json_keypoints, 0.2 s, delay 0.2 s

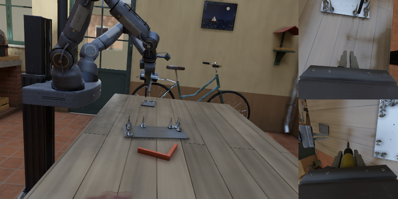R 460 -100 250, -1 52 -85, 17 -84 -52, 35. L 463 121 150, 0 -56 -83, -99 -13 8, 8. Base. Camera 482 -1251 415, 0 97 -23, 100 2 9
{"right": {"points": [461.1, -162.8, 352.3, 455.2, -77.0, 264.3, 464.4, -122.7, 236.0]}, "left": {"points": [462.1, 188.3, 249.4, 448.6, 119.5, 150.9, 476.6, 123.3, 148.5]}, "base": [0.0, 0.0, 0.000]}

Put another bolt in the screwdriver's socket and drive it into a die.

{"right": {"points": [460.7, -152.1, 373.0, 458.6, -131.0, 254.5, 462.0, -151.0, 252.6]}, "left": {"points": [477.2, 270.9, 252.1, 465.7, 217.2, 144.4, 489.4, 232.9, 138.0]}}
